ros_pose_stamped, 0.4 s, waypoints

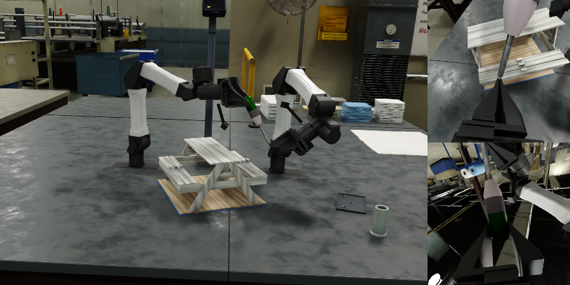R 287 155 326, 45 89 12, -89 45 2, 35. L 321 243 192, 22 -78 -59, -96 -6 -28, 2. Camera 1751 82 589, -96 -3 -27, -4 100 3
right_pose: {position: {x: 0.2872, y: 0.1555, z: 0.3263}, orientation: {x: -0.340, y: 0.570, z: 0.399, w: 0.633}}
right_gripper: {position: 0.0354}
left_pose: {position: {x: 0.3209, y: 0.2434, z: 0.1917}, orientation: {x: 0.604, y: -0.655, z: 0.404, w: 0.208}}
left_gripper: {position: 0.0018}

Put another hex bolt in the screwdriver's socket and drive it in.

right_pose: {position: {x: 0.2876, y: 0.1550, z: 0.3254}, orientation: {x: -0.427, y: 0.511, z: 0.427, w: 0.612}}
right_gripper: {position: 0.0254}
left_pose: {position: {x: 0.3199, y: 0.2425, z: 0.1924}, orientation: {x: 0.604, y: -0.654, z: 0.404, w: 0.211}}
left_gripper: {position: 0.0000}
